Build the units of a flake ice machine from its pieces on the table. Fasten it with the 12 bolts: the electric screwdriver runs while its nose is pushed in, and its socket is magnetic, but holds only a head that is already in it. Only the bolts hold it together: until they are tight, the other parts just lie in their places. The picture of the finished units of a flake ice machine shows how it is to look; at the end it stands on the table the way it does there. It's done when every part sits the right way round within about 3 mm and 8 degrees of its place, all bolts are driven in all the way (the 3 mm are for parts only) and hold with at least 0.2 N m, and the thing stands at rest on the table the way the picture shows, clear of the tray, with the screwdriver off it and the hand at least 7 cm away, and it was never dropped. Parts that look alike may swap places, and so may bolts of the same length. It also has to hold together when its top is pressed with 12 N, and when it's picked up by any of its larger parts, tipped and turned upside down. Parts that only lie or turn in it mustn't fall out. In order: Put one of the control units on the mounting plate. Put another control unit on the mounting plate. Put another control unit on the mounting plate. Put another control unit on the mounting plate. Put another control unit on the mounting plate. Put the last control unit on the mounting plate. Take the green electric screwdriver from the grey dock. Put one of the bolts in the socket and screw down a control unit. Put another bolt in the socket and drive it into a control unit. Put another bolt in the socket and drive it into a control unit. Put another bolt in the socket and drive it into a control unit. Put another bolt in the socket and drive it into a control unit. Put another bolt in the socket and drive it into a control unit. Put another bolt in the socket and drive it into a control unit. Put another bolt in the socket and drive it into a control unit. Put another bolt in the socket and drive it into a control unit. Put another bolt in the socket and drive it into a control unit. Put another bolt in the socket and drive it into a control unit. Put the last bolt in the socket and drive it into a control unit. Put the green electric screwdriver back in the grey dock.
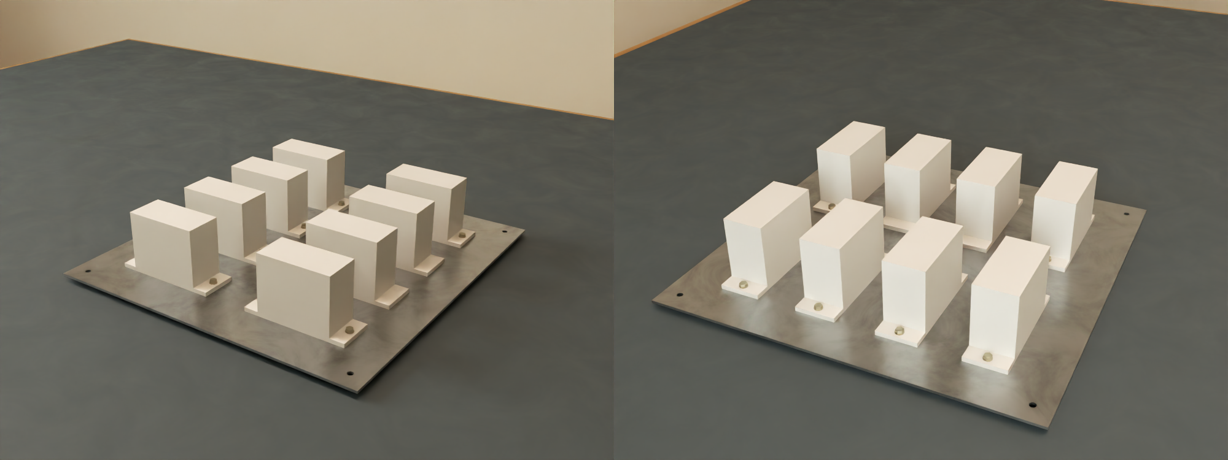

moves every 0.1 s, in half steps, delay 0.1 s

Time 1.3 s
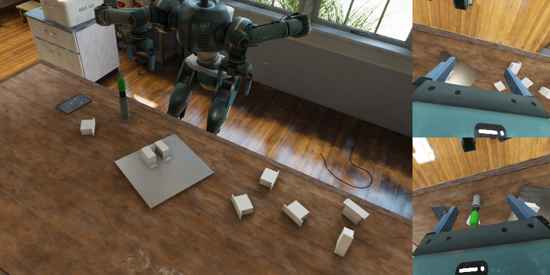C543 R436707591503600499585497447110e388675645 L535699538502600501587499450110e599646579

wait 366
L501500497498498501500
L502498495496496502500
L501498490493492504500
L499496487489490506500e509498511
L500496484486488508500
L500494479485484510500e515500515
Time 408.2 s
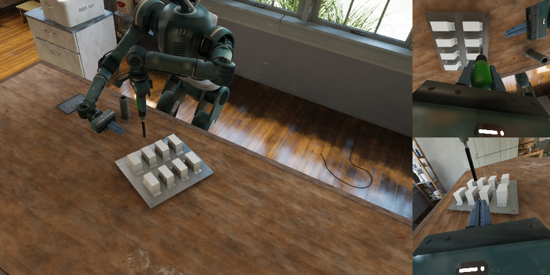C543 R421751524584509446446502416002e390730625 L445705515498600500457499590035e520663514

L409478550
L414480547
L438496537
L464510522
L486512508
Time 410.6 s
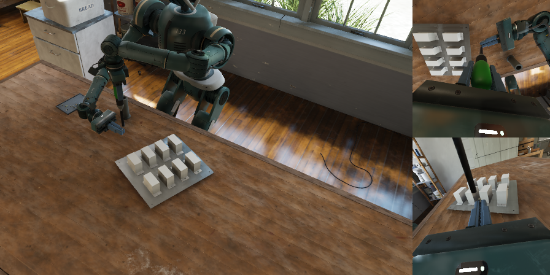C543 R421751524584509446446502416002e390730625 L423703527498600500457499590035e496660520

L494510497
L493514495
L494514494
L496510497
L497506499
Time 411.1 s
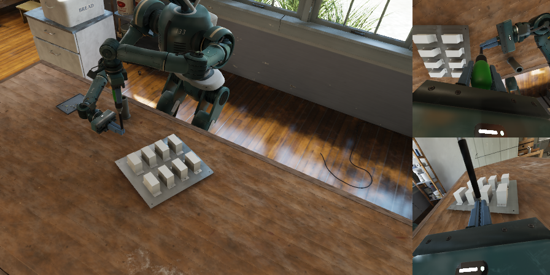C543 R421751524584509446446502416002e390730625 L422706526498600500457499590035e495662520

L500506500
L500508500
R500498500 L502510499
L500512500
L500514500
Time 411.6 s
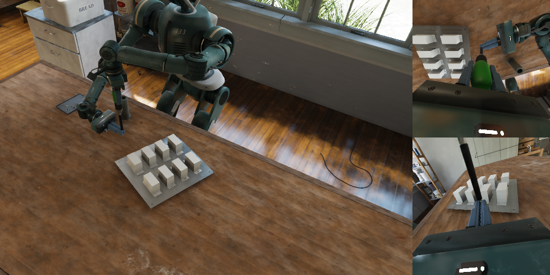C543 R421752524584510446445502416002e390730625 L422708526498600501457499590035e495662520

L500514500
hold
hold
hold
L500504500
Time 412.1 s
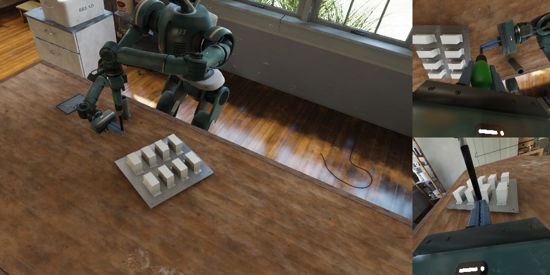C543 R421752524583510446445502416002e390730626 L422709526499600500457499590035e495663520

L501500502
L501498502
L498498501
L498500501
hold
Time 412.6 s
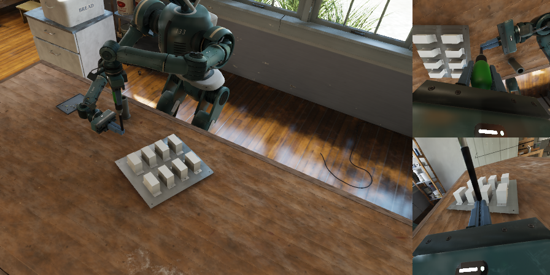C543 R421751524584509446446502416001e390730625 L422708526499600500457499590035e495662520

hold
hold
hold
hold
hold
hold
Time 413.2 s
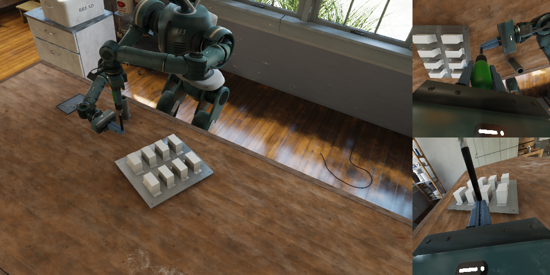C543 R421751524584509446446502416001e390730625 L422708526499600500457499590035e495662520

L500500500
L500496500
L501488502
L502478504
L506474506e505482502
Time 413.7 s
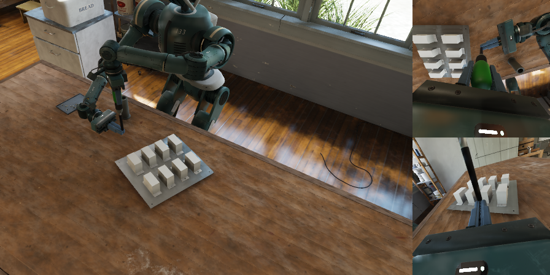C543 R421750524584509446446502416002e390730625 L422707526498600500457499590035e495662520

L507478505
L506486506
hold
hold
hold
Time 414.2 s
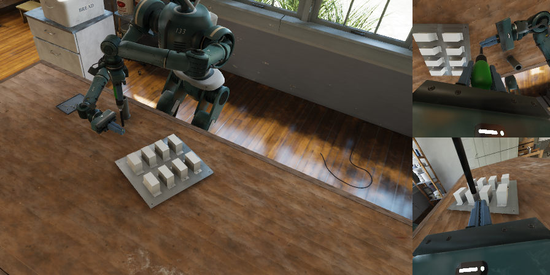C543 R421751524584509446446502416002e390729625 L423703527498600500457499590035e496659520

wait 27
R500500500498500496500
R502500499496500493500
R502500499494500489500
R502500499491500489500
R502500499494500489500
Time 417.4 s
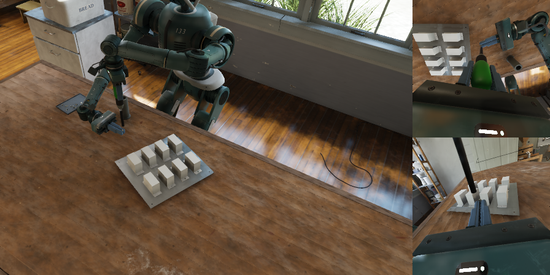C543 R421751524584502446446502416002e392730624 L423703527498600500457499590035e496659520

R500498500496500493500
R500498500
hold
hold
hold
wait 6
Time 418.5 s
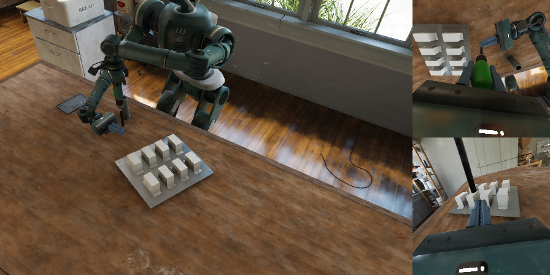C543 R421751524584498446446502416002e394731623 L423703527498600500457499590035e496659520

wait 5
L499500498
L498504496
L497510495
L496516493
L497516495
R500498500 L496512497
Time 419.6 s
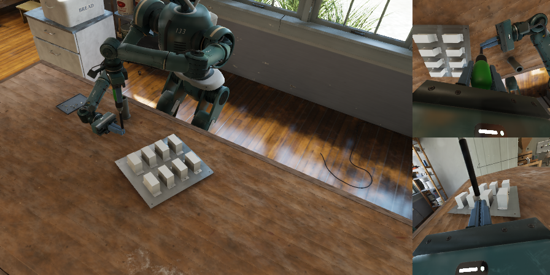C543 R421751524584498446446502416002e394731623 L422706526498600500457499590035e496661520

L497508499
L500506500
L500508500
L502510499
L500514500
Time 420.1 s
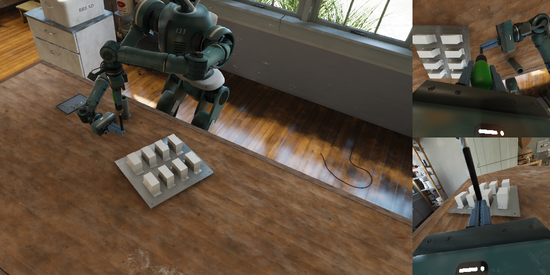C543 R421751524584498446446502416002e394731623 L422708526498600501457499590035e496662519

L503516501
L501514502
L500512500
L500508500
hold
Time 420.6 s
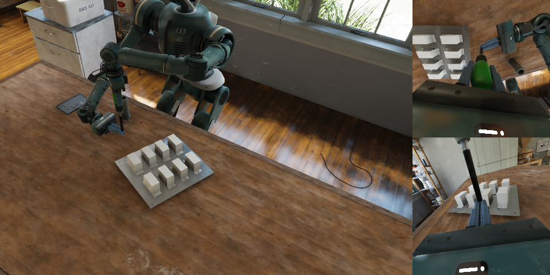C543 R421751524584499446446502416002e394731623 L422710526498600500457499590035e496663519

L501502502
L501498502
L500498500
L500500500
hold
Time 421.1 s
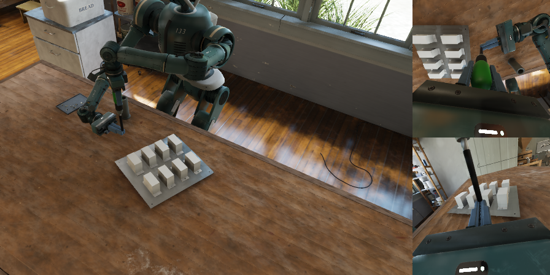C543 R421751524584498446446502416001e394731623 L422708526498600500457499590035e496662519

L501502502
hold
hold
hold
hold
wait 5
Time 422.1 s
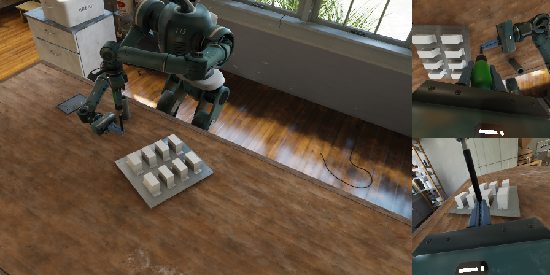C543 R421751524584498446446502416001e394731623 L422708526498600500457499590035e496662519

hold
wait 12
R500498500499500498514
R500498500499500498508
hold
hold
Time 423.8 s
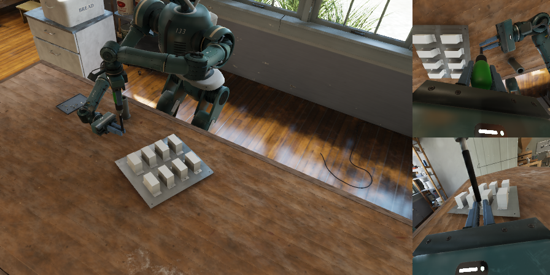C543 R421751524584498446446502416013e394731623 L422708526498600501457498590035e496662519

R496498502 L500498500
R489500509 L502488499
R472502520505500502500 L514484488
R457506533515500503500 L533486468
R441508546533502507500 L552492449
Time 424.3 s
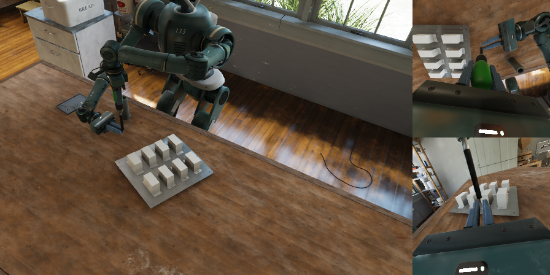C543 R419751526584498446446503416008e392731625 L423707525498600500457499590035e497662519

R429514558553504509500 L565498436
R420516567569510512500 L571502431
R419516572574514514500 L573504430
R420516574575518516500 L573506430
R417516573573524517500 L572506428
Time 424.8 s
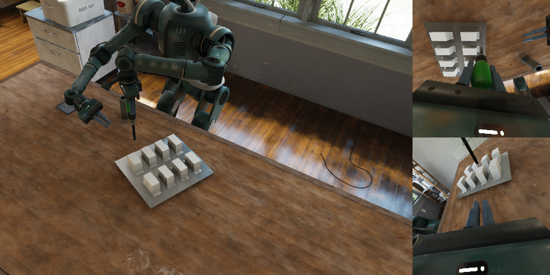C543 R400754541579532448439536430008e376723641 L439707509498600500457499590035e513664515

R415516574569530517500 L572506428e560506497
R414514575565534519500 L575506429
R415514574564538522500 L575504429
R414514575563542523500 L574504427
R414514575559546524500 L572504428
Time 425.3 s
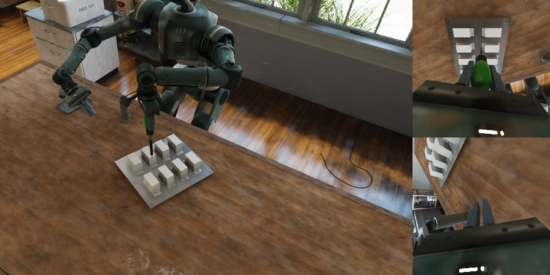C543 R378758562557573461418554480008e364707654 L459709490498600500457499590035e528667513

R412512576554548527500 L571506431
R412508576549550530500 L565510436
R409508575545554532500 L555518447
R411508574542556534500 L539530463
R415510574535554535500 L524544478
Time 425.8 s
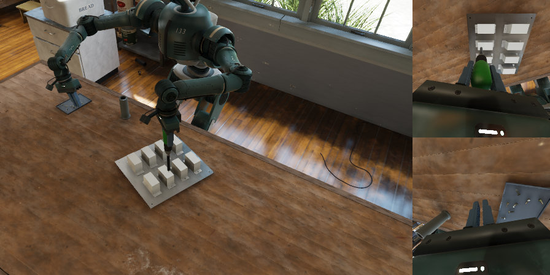C543 R355760582523596484413527540008e360695662 L476712473498600501457498590035e537670514

R431516561526544531500 L510550490
R454530541517530523500 L504548495
R477536520509516511500 L500538500
R490532508 L501524502
R498520501 L499512503
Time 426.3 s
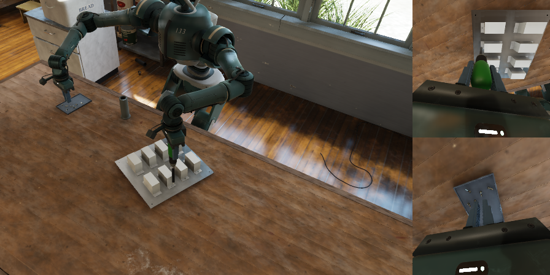C543 R340766596497600501429497571008e360693665 L480724469498600500457499590035e539674514

hold
hold
L500498500
hold
hold
hold
R500500500
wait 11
R497502499
R494506497 L497500499
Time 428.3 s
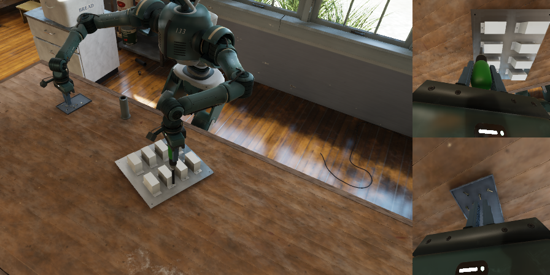C543 R340768596497600502429497571008e360694665 L479726470498600500457499590035e539675514

R494508497500498500500 L493502499
R495510498 L490502499
R497508499 L493502499
R499508498
R500508500 L500502500
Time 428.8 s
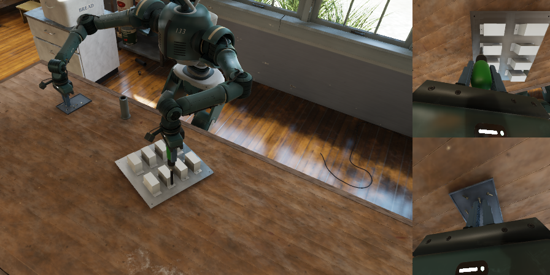C543 R338770596497600502429497570008e360695663 L478727469498600501457499590035e538675513

L500504500
R498504501 L500504500
L500504500e500494500
R500502500 L500502500
L500502500
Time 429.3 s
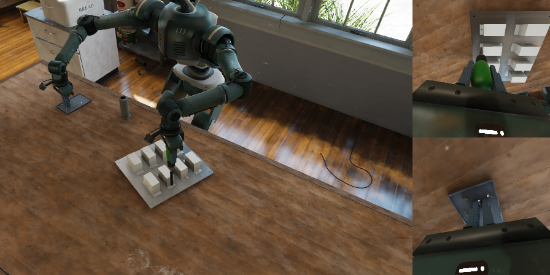C543 R338771595497600502429497570008e360696663 L478728469498600501457499590035e537675513

hold
L500498500
hold
hold
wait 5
R500502500500500500492
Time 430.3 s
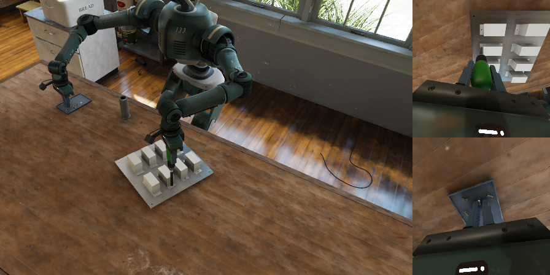C543 R338771595497600502429497570008e360695663 L478729469498600501457499590035e538675513

L500500500
L500502500
L500504500
L500506500
L500510500
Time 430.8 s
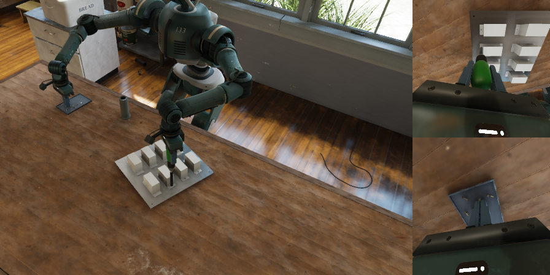C543 R338771595497600501429497570001e360695663 L478729469498600501457499590035e538675513

L500512500
L500512500
L500512500
L500512500
R500498500
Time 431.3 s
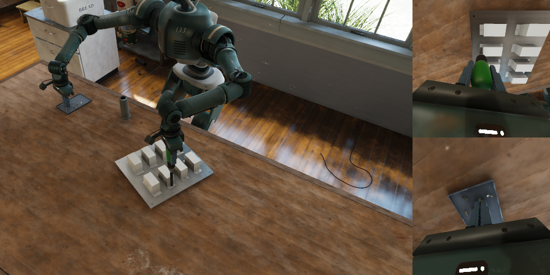C543 R338771595497600501429497570002e360695663 L478730469498600500457499590035e537675513

R500490500
R503478496500498500500
R509468491498494496500
R524468478492486490500 L502512499
R547474460486472483500
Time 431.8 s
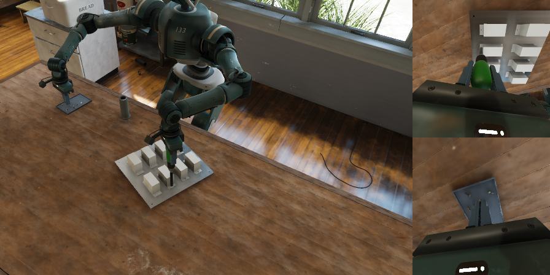C543 R339767595499600500427499568002e360694663 L478730469498600500457499590035e537675513

R567482443479460475500
R580488430474452469500
R586490428469450469500
R588490428463450470500 L501512502
R587488429459452472500
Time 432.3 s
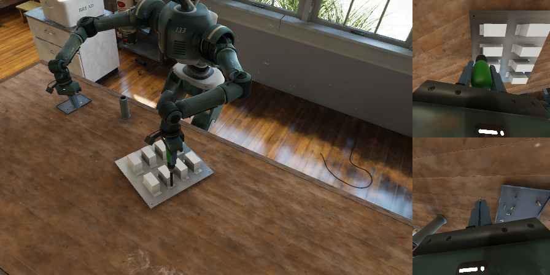C543 R358763578526595483410530532002e361697659 L478730469498600500457499590035e537676513

R587488429457454476500
R588486428453456478500
R587484429450458480500
R585484430448462481500
R585484430446464482500 L500512500
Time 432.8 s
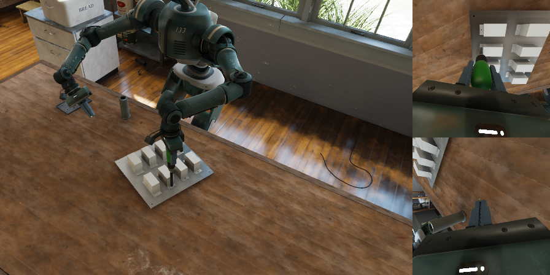C543 R381759559555575463416550478002e365706651 L478730470498600500457499590035e538676513

R584482429443468484500
R582480430439470485500
R582482430438474486500
R582484430438478486500
R578484434440482487500
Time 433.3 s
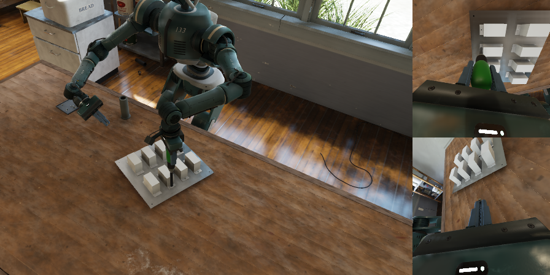C543 R403755540576542450435536433002e374720641 L478730470498600500457499590035e538676513

R570486441444486490500
R559488449450490493500
R546490459460494494500 L500512500
R534492470473498497500
R522496481483500498500
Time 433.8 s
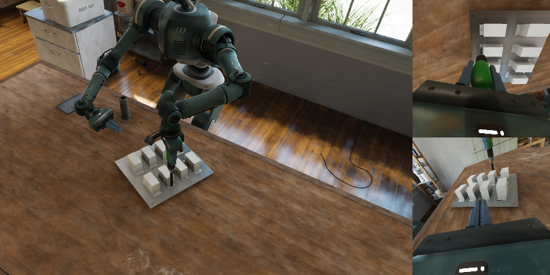C543 R419751526583513446445507417002e388729627 L478730469498600500457499590035e537676513

R510498490490500499500
hold
R501502497
hold
hold
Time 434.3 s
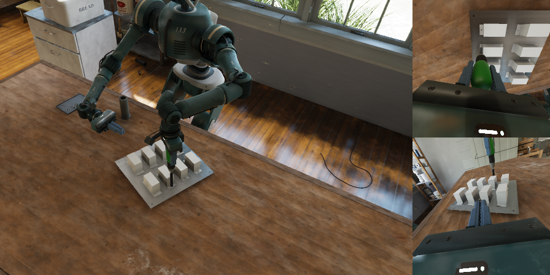C543 R421751524583509446445502416002e392730625 L478731469498600500457499590035e537676513

R500500500 L500512500
hold
hold
hold
hold
